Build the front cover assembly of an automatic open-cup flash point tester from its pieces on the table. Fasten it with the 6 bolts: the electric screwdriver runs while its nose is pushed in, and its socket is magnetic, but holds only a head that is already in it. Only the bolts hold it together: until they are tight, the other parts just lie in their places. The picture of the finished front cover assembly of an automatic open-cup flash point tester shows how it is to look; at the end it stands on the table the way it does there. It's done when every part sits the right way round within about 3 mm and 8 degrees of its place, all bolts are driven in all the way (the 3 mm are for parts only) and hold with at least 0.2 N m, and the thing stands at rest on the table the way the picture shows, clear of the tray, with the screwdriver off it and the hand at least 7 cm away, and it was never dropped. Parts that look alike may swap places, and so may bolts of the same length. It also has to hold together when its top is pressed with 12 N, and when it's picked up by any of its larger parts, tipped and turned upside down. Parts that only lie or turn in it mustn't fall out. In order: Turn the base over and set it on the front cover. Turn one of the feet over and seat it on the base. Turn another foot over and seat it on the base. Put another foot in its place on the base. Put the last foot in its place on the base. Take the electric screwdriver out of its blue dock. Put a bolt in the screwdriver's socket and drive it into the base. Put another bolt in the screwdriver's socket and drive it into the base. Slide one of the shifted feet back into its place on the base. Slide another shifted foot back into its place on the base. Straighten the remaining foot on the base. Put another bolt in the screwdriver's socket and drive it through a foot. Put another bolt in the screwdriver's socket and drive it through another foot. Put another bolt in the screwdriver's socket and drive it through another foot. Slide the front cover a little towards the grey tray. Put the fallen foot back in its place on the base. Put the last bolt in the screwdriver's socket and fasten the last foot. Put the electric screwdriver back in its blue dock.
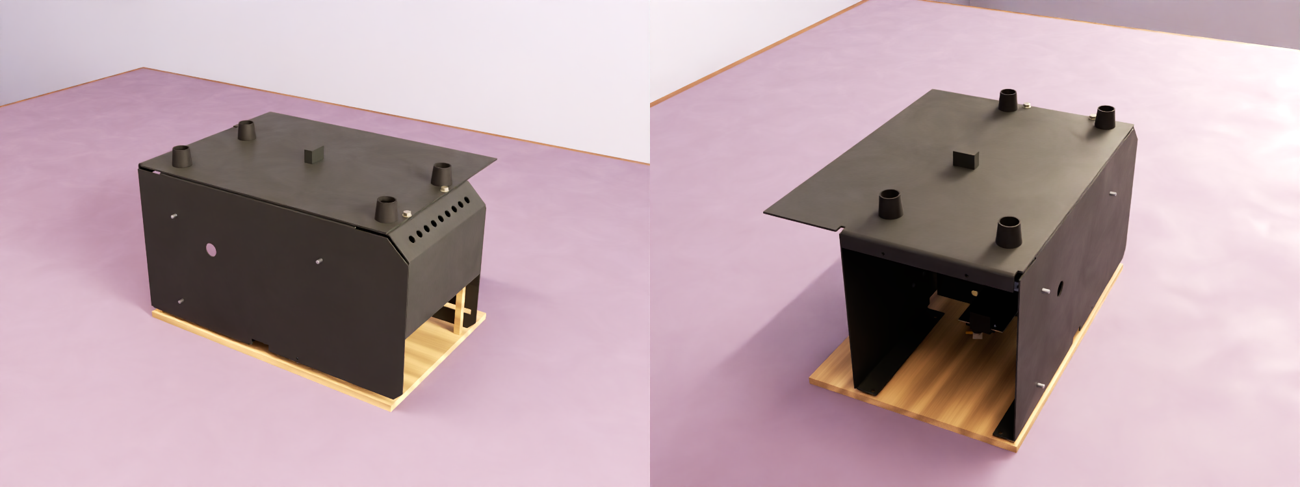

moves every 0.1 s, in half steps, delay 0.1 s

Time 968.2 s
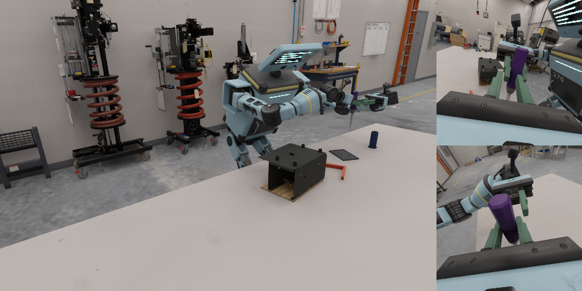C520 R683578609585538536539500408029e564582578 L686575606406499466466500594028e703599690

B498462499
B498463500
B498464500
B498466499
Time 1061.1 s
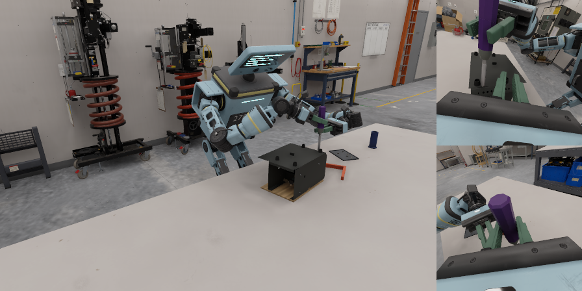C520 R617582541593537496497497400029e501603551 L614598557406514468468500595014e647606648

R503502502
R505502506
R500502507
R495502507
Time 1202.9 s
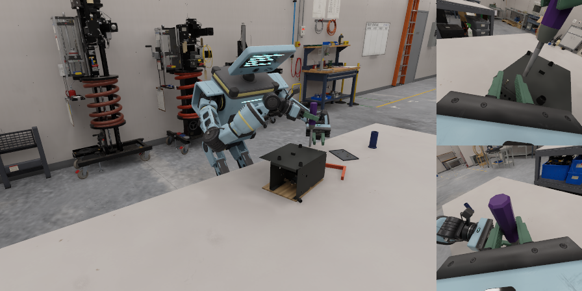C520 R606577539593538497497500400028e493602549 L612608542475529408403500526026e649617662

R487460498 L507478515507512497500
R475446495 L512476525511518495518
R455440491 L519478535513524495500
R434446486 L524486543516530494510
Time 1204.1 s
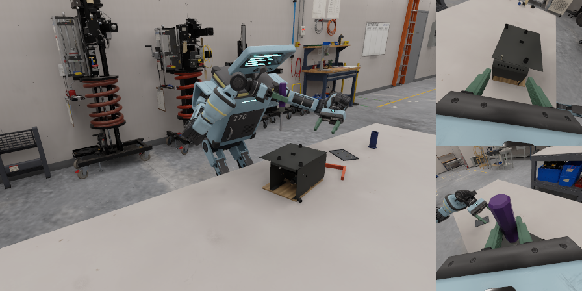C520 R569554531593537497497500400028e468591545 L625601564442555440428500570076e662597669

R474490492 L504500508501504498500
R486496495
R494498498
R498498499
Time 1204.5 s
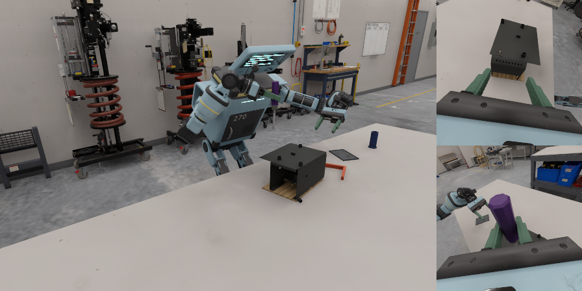C520 R562552529593538497497500400028e464590546 L627601566440557444431500573076e663596670

hold
hold
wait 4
B501497500
B502490500
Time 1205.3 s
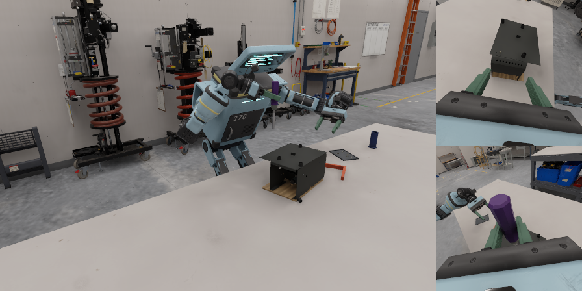C520 R562552529593538497497500400028e464590546 L627601566440557444431500573076e663596670

B504482501
B506475501
B508471501
B508470501
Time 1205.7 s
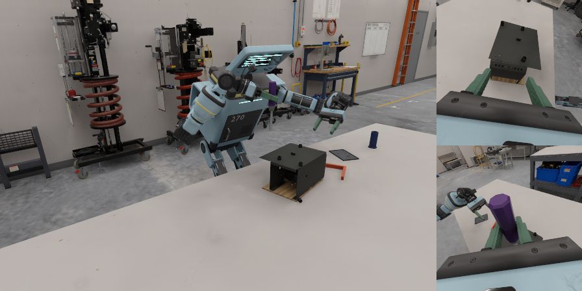C520 R557552524593538497497500400028e459590541 L622601561440557443431500572076e658596665

B507472501
B506476501
B504483501
B502491500
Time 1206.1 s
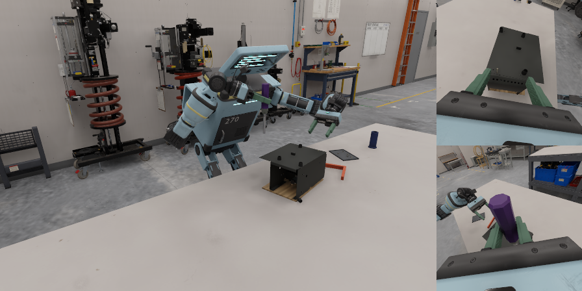C520 R549552514593538498497500400028e451590531 L613601552441557443431500572076e649596656

hold
hold
hold
hold
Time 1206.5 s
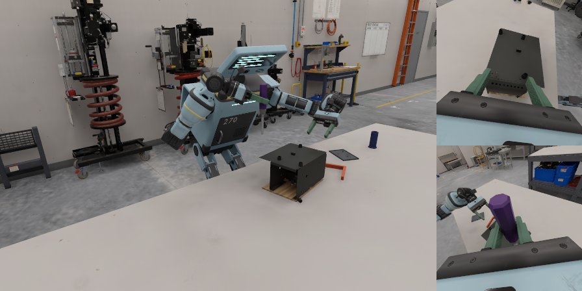C520 R547552513593538498497500400028e449590530 L612601551441557443431500572076e648596654

hold
hold
hold
hold
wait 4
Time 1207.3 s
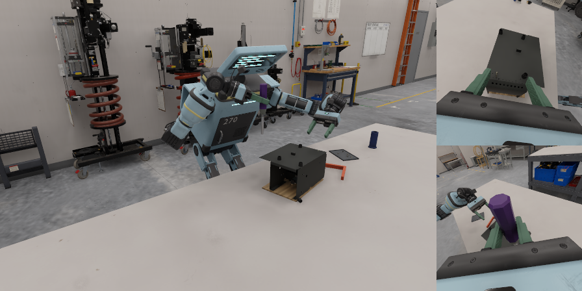C520 R547552513593538498497500400028e449590530 L612601550441557443431500572076e648596654

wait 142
L500500500500500500496
L496500499502506497500
L488500496505514493496
L478502492508524488500
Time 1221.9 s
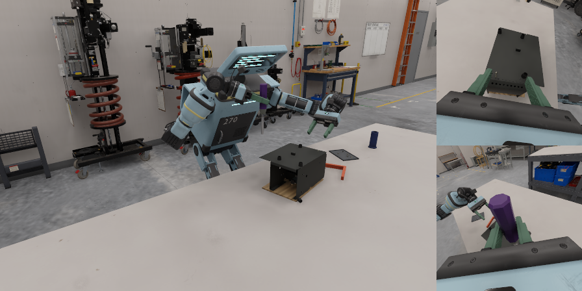C520 R547552513593538498497500400028e449590530 L612601550440559446433500574068e648596653

L467502487514536483496
L461500483516544477500
L459502482514548473496
L461502483511548471500
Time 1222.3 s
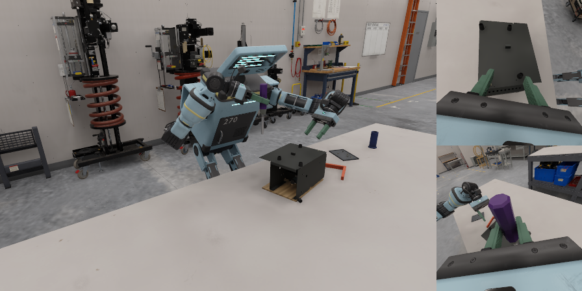C520 R547552513593538498497500400028e449590530 L604601547437572470457500590060e643589639

L463500484509548470496
L465500483506548470500
L466500479504550469496
L467502477502550470500
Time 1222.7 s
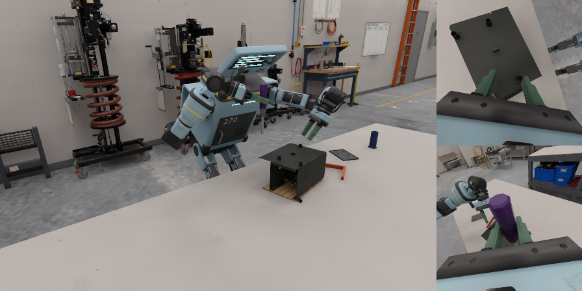C520 R547552513593538498497500400028e449590530 L597601544446584493488501599056e632579621

L467500477497548469496
L467500477494548469500
L467500474492550470496
L466502472489550470500
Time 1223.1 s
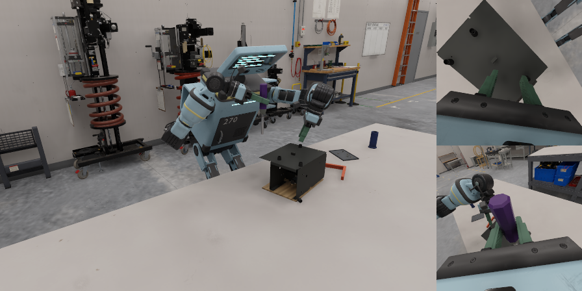C520 R547552513593538498497500400028e449590530 L589601538470595509530500595044e617569608

L467504470486548471496
L472512471485546475500
L477520474486542478496
L483524479487532484500
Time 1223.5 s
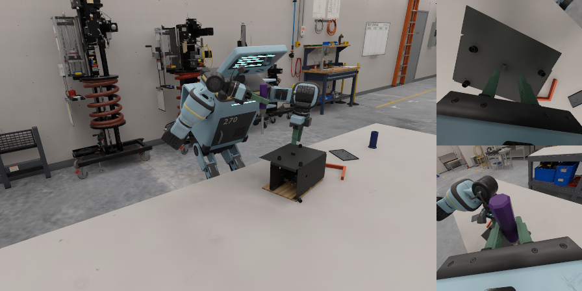C520 R547552513593538498497500400028e449590530 L583603532493600506562499579036e605565602

L489528488490522490496
L495526497
L500518500498502499496
hold
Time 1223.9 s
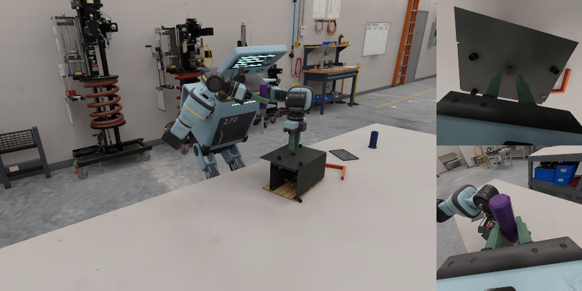C520 R547552513593538498497500400028e449590530 L581609530500600501572499569028e604567602

hold
L499500502500500500500
hold
L500500500
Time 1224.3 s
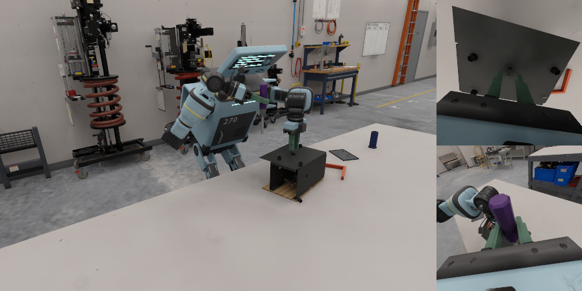C520 R547552513593538498497500400028e449590530 L580609530500600501572499569028e604567602

L500500500500500500503
hold
L500500500500500500496
hold
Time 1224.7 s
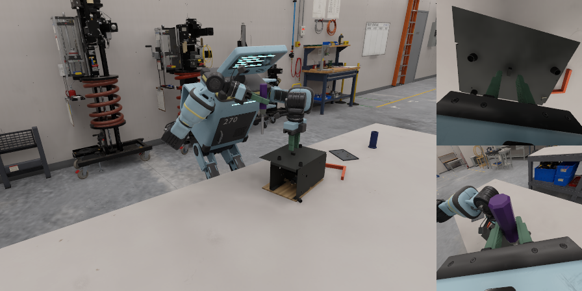C520 R547552513593538498497500400028e449590530 L580610530500600501572499569031e604567602

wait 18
L500502500
L500506500
L499508502
L499508502
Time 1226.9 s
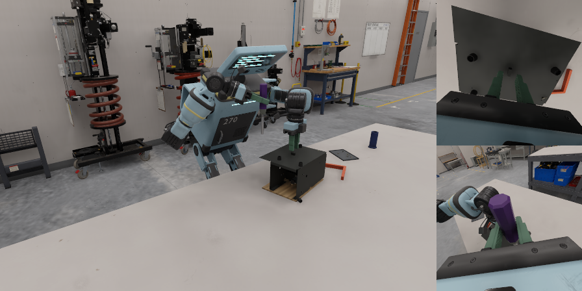C520 R547552513593538498497500400028e449590530 L580610530500600501572499569027e604568602

L499510502
L499510502
L499510502
L499510502499500502500
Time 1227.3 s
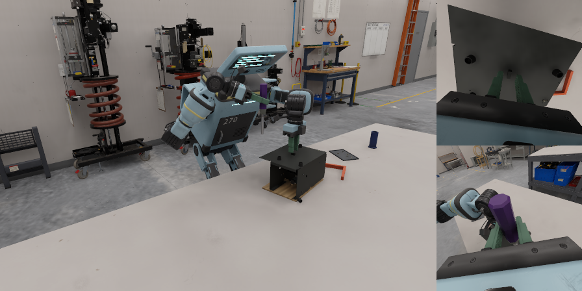C520 R547552513593538498497500400028e449590530 L580612530500600501572499569027e605569602

L499510502
L500510500
L500510500
L500508500
